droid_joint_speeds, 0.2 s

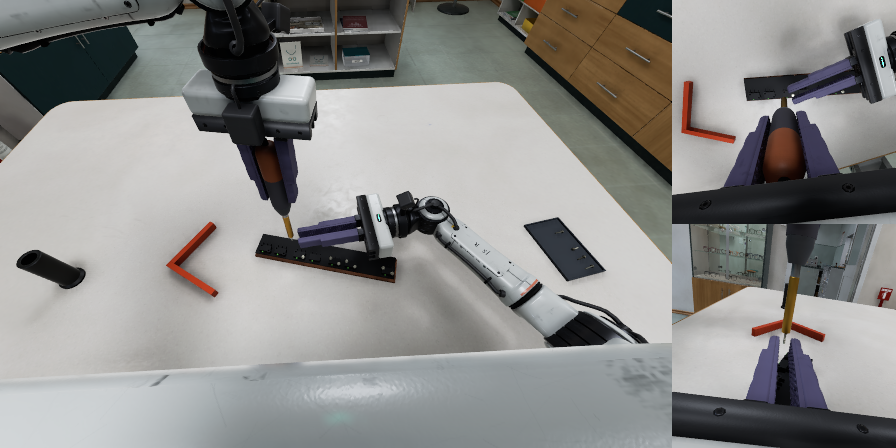R joints 22 25 -40 86 -63 62 -89, 408 47 81, -9 99 -10, 100 9 0, 13. L joints 102 26 -88 104 -77 95 68, 408 72 224, 0 0 -100, -18 -98 0, 32. Torso joints 327. Base. Camera 141 -3 523, 56 -3 -83, -5 -100 0

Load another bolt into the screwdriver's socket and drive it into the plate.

[-0.01, 0.31, 0.11, 0.12, 0.07, 0.14, 0.03, 0.90, -0.02, 0.00, 0.00, 0.00, -0.02, 0.00, -0.13, 0.83, 0.000, 0.000, 0.000, 0.00]
